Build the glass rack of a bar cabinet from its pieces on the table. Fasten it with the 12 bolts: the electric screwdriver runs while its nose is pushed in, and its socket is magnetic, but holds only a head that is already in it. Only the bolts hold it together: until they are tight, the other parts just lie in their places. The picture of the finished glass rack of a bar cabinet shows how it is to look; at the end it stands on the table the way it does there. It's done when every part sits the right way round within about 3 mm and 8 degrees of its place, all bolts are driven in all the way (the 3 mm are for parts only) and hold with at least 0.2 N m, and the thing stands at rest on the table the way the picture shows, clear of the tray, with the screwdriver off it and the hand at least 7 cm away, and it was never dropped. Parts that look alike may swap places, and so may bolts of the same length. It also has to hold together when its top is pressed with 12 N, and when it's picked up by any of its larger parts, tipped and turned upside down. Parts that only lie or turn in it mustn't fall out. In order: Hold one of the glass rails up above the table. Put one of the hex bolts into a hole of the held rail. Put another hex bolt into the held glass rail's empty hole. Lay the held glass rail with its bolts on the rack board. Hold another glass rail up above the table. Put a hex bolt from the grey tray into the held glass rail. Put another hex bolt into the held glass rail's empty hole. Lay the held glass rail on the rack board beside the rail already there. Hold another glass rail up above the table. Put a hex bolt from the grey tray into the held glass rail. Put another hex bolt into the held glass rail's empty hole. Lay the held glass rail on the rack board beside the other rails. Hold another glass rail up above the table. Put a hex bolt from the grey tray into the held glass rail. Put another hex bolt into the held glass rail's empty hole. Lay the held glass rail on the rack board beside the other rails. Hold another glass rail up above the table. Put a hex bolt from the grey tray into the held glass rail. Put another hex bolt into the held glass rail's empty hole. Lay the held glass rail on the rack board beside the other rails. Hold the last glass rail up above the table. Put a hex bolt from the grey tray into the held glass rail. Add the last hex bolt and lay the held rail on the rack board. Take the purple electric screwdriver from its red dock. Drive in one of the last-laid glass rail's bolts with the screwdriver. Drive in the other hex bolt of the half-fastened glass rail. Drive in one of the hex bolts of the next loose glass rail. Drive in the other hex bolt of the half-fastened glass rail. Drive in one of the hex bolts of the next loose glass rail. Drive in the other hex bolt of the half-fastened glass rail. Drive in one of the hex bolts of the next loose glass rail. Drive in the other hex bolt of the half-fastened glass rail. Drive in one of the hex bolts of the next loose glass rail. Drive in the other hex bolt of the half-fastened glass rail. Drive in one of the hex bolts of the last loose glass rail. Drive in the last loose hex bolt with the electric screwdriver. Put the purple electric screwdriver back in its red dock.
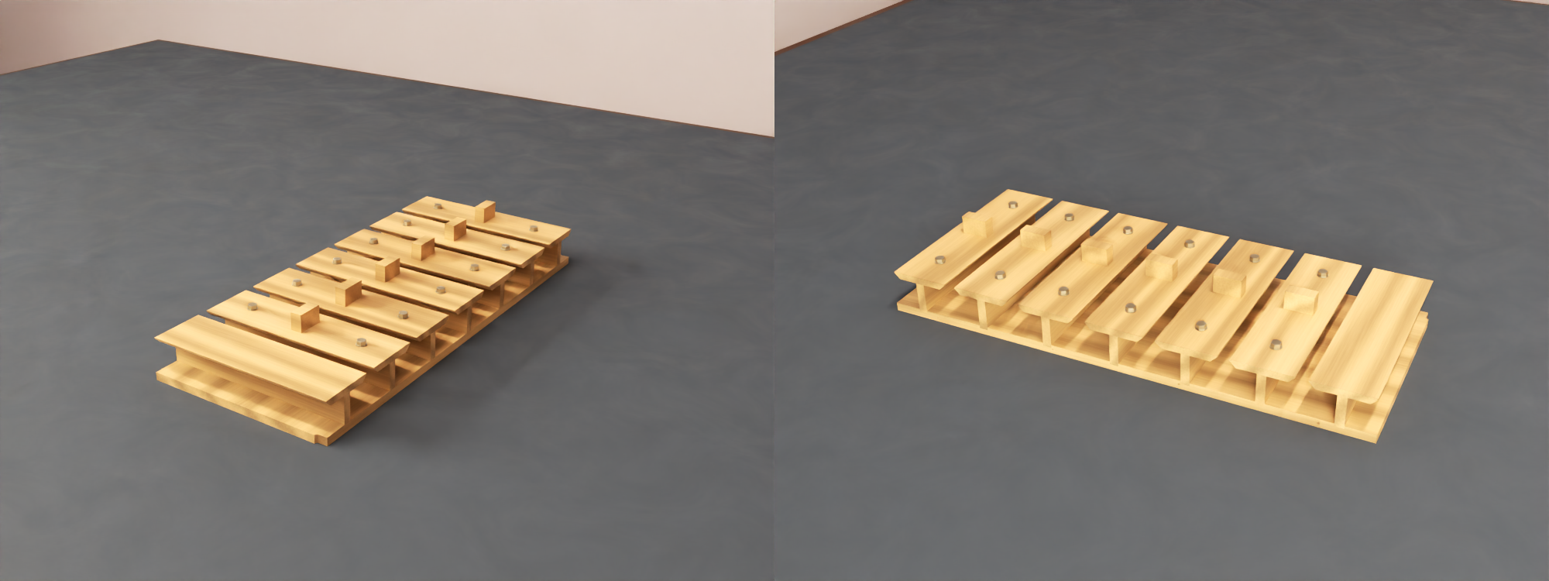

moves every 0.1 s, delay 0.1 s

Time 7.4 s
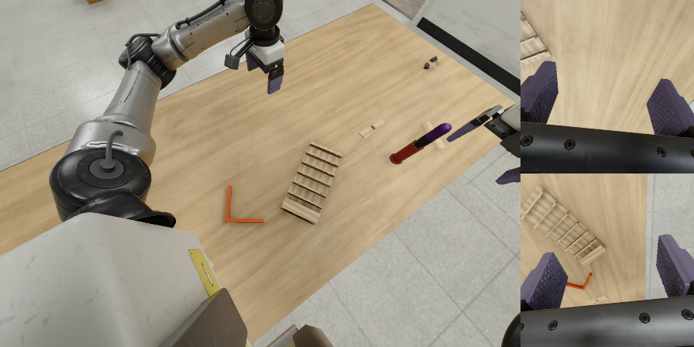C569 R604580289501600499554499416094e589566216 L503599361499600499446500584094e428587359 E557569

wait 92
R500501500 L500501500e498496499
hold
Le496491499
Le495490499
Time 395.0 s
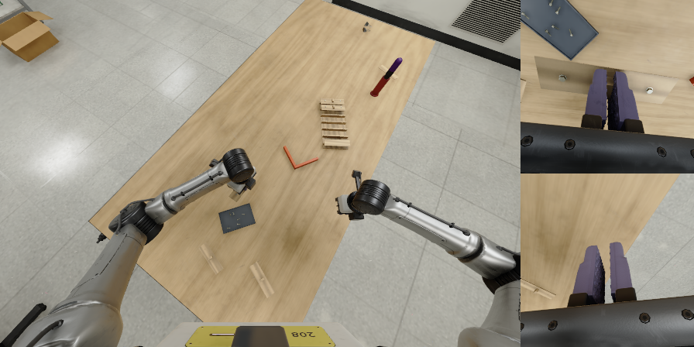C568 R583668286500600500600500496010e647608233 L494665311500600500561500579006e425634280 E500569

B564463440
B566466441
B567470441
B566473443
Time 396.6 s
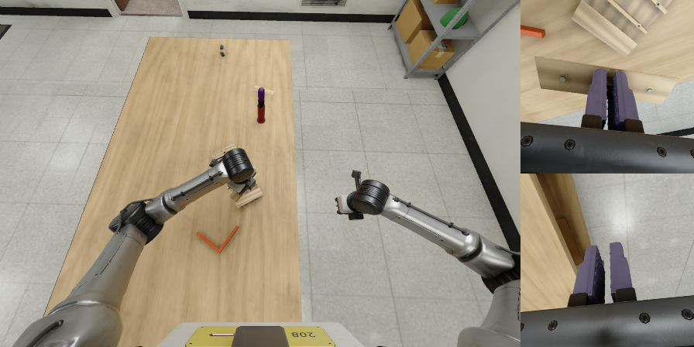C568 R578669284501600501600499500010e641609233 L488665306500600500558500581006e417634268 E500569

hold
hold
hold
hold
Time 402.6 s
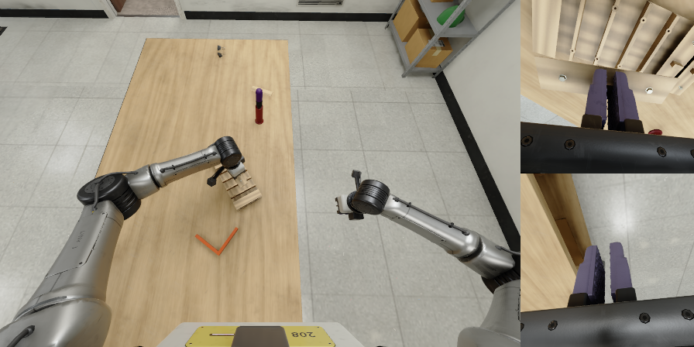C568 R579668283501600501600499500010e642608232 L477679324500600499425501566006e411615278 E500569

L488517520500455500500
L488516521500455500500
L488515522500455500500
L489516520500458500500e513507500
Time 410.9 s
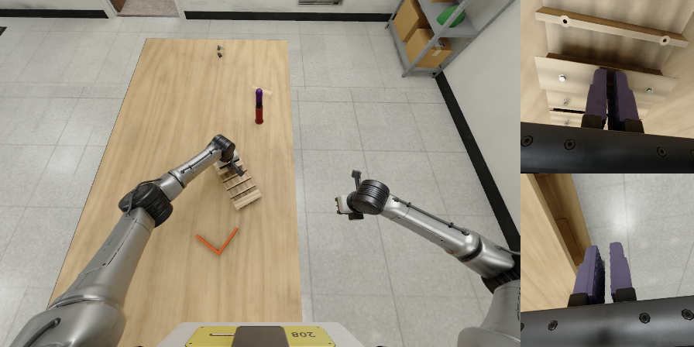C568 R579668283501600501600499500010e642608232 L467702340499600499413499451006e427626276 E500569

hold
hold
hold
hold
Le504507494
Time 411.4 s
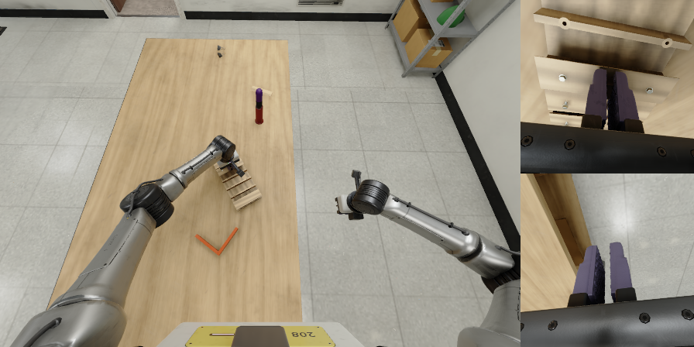C568 R579668283501600500600499500010e642608232 L467703340499600500413499451006e427626276 E500569

hold
hold
hold
hold
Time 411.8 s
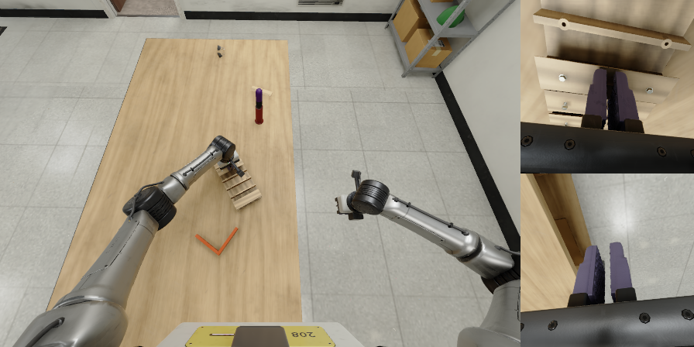C568 R579668283501600500600499500010e642608232 L467703340499600500413499451006e428628275 E500569

hold
hold
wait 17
L500501500
L500502500
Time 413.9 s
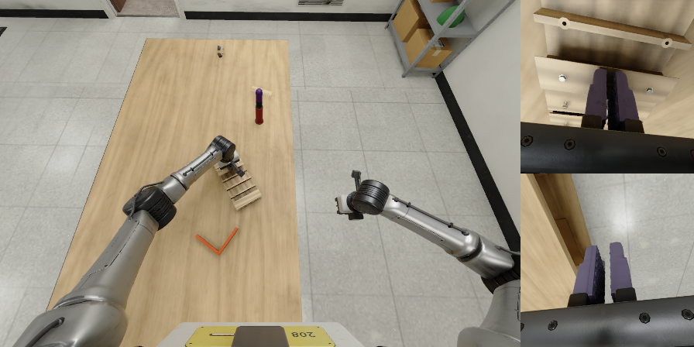C568 R579668283501600500600499500010e642608232 L467703340499600500413499451006e429628275 E500569

L500503500
hold
L501502500
L501502500
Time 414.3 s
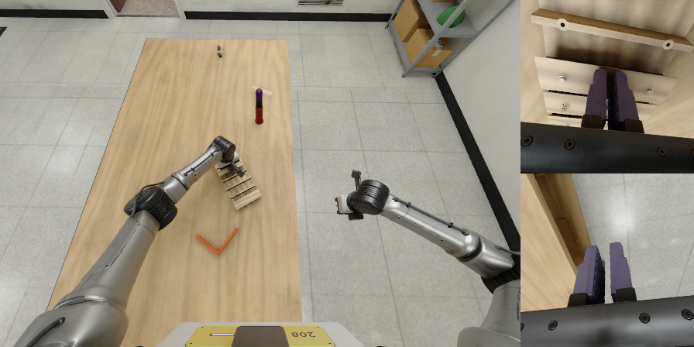C568 R579668283501600500600499500010e642608232 L467704340499600500413499451006e429628275 E500569

L500502500
L500502500500500500514
L500501500500500500507
L500501500
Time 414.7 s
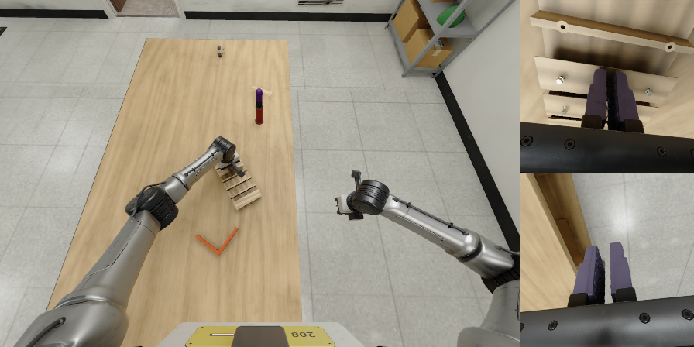C568 R579668283501600501600499500010e642608232 L467705340499600500413499451008e430628275 E500569

hold
hold
hold
hold
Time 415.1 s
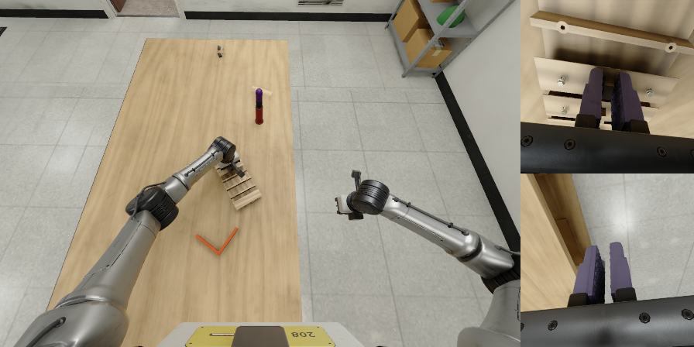C568 R579668283501600501600499500010e642608232 L467705340499600500413499451013e430628275 E500569

hold
hold
hold
hold
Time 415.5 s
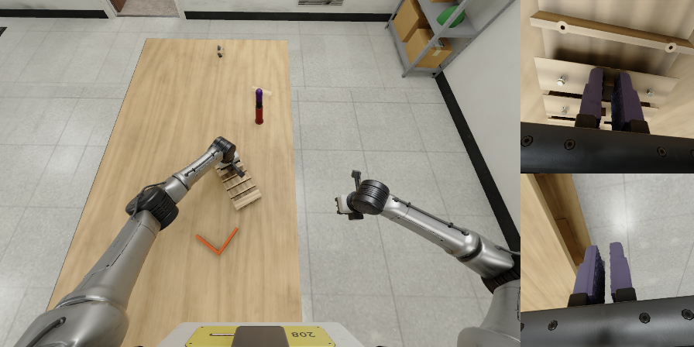C568 R579668283501600500600499500010e642608232 L467705340499600500413499451013e430628275 E500569

hold
hold
hold
Le509514489
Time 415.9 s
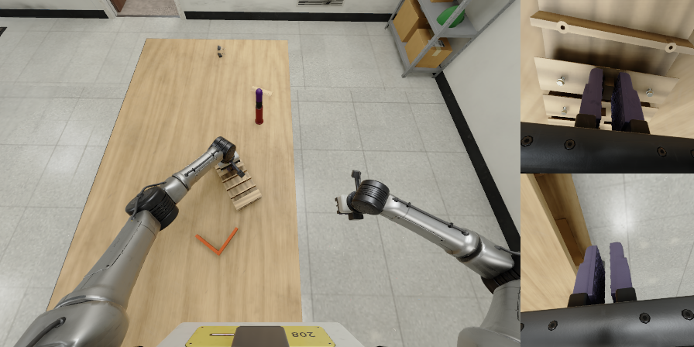C568 R579668283501600500600499500010e642608232 L467705340499600500413499451013e430628275 E500569

hold
hold
hold
hold
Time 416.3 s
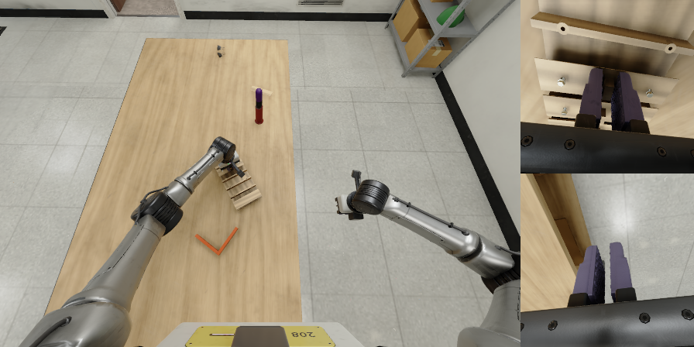C568 R579668283501600501600499500010e642608232 L467705340499600500413499451013e432632272 E500569

hold
hold
hold
hold
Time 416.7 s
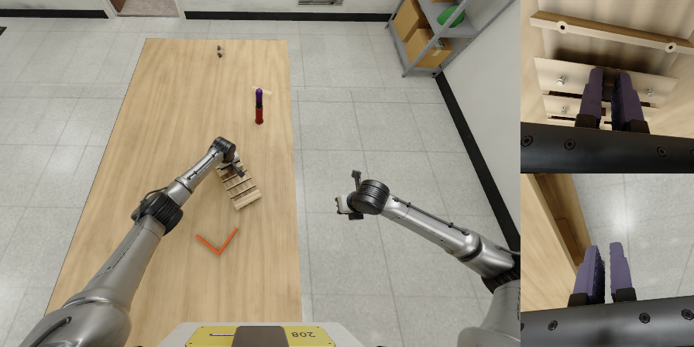C568 R579668283501600500600499500010e642608232 L467705340499600500413499451013e432632272 E500569

hold
hold
hold
hold
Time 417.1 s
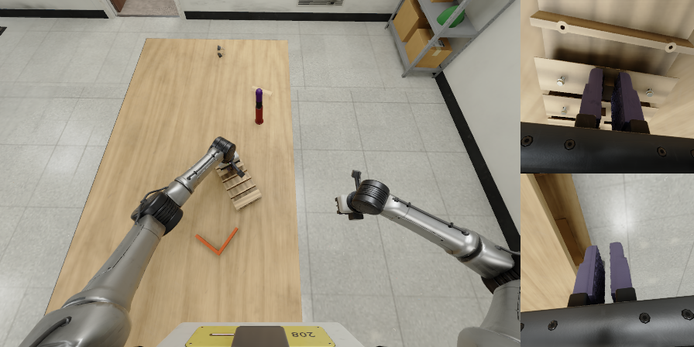C568 R579668283501600500600499500010e642608232 L467705340499600500413499451013e432632272 E500569

hold
hold
hold
hold
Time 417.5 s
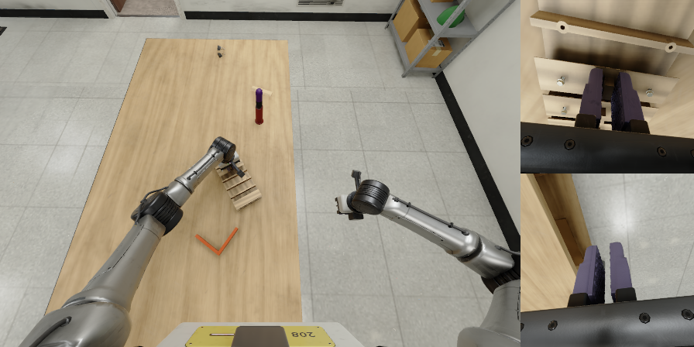C568 R579668283501600500600499500010e642608232 L467705340499600500413499451013e432632272 E500569

hold
hold
hold
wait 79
L500498500
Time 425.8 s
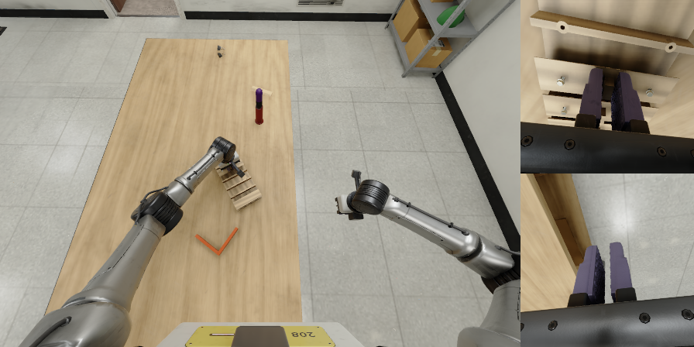C568 R579668283501600501600499500010e642608232 L467705340499600500413499451013e432632272 E500569

L500495500
L500489500
L500482501
L500473502500500500520
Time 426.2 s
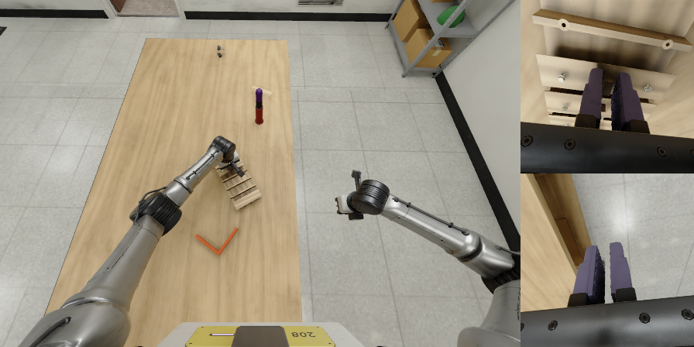C568 R579668283501600500600499500010e642608232 L467702340499600500413499451013e430631272 E500569

L499464503
L499457502
L498454499
L499452498
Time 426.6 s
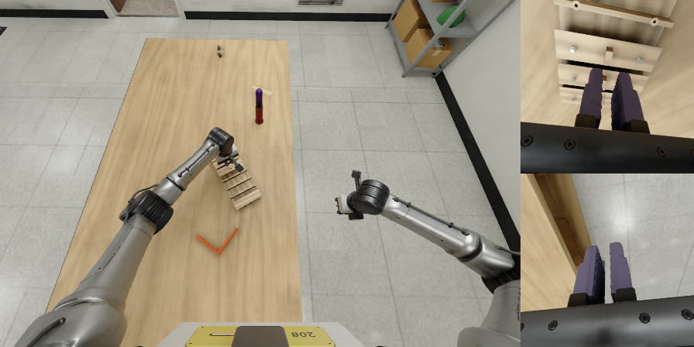C568 R579668283501600501600499500010e642608232 L467686341499600500413499451015e423628273 E500569

L500453498
L501453500e490486509
L500454500
L499458499
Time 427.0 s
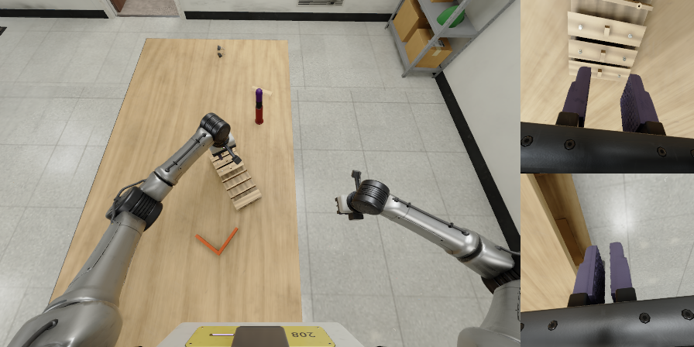C568 R579668282501600500600499500010e642608232 L467666340499600500413499451033e418623275 E500569

L499465499
L500473499
L501481500
L501489500
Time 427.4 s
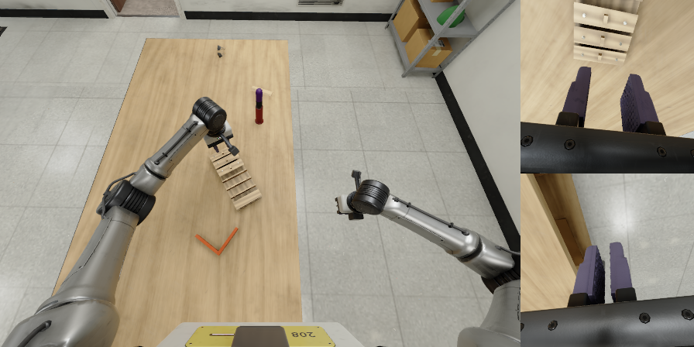C568 R579668283501600500600499500010e642608232 L467652340499600500413499451033e416620278 E500569

hold
hold
hold
L500500500
hold
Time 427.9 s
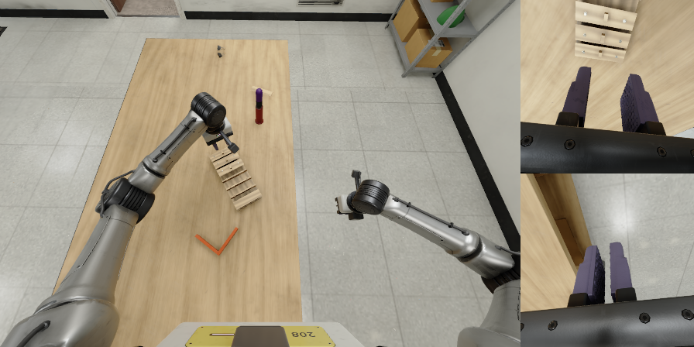C568 R579668283501600500600499500010e642608232 L467650340499600499413499451033e417619278 E500569

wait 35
B501500499
B506500495
B514500487
B524499478
B534499469
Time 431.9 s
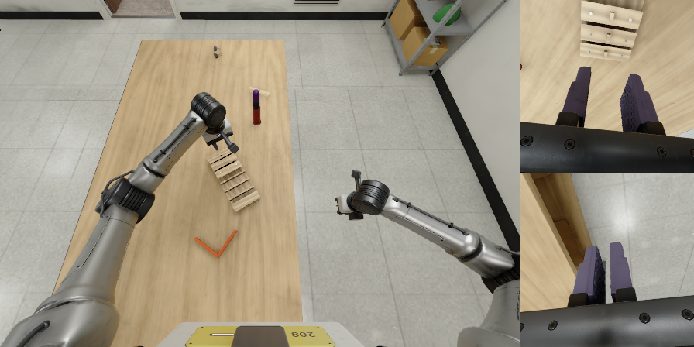C569 R577668284501600500600499500010e640608233 L465650342499600499412499452033e415619281 E500569

B543501462
B551503455
B557504450
B562506445
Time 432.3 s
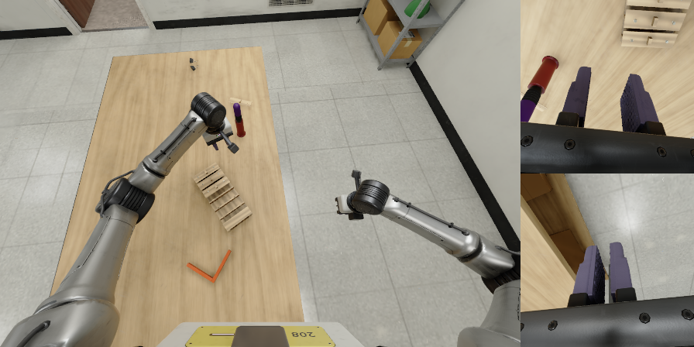C568 R579668285501600501600499496010e640608232 L469650347499600499411499455033e416619288 E500569

B566509441
B568513438
B569516438
B568519438
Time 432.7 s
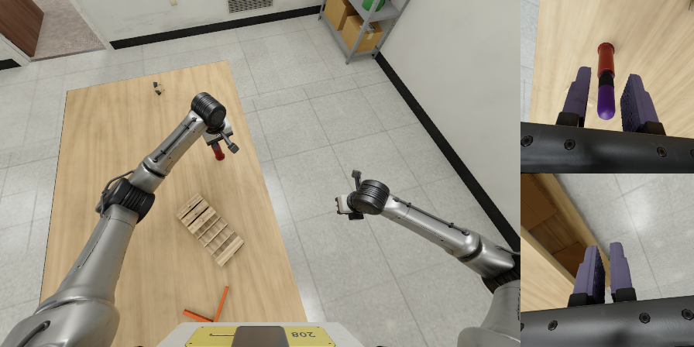C569 R572674285501600501600499496010e633614232 L463656347499600499411499455033e410625288 E500569

B565522440
B561523442
B555524446
B549524451
